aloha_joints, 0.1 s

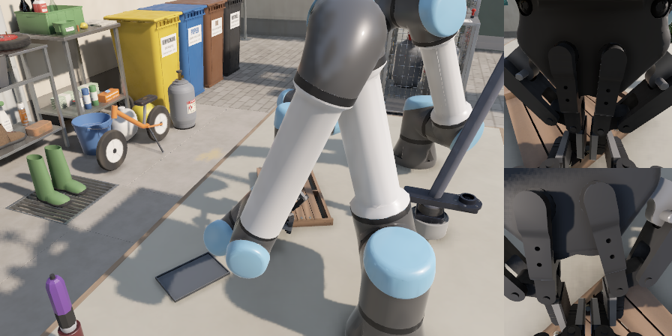R joints 49 28 101 131 90 -23, 359 129 812, 2 1 -100, 95 -31 1, 5. L joints -14 16 142 108 32 35, 363 148 808, -19 -92 -34, -98 20 0, 32. Camera 72 1046 1454, 34 -82 -47, -93 -38 -2
[-0.248, 0.287, 2.485, 1.893, 0.563, 0.611, 0.37, 0.859, 0.493, 1.762, 2.281, 1.577, -0.398, 0.06]

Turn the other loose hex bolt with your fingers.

[-0.246, 0.288, 2.488, 1.904, 0.561, 0.622, 0.00, 0.858, 0.520, 1.782, 2.316, 1.575, -0.412, 0.00]
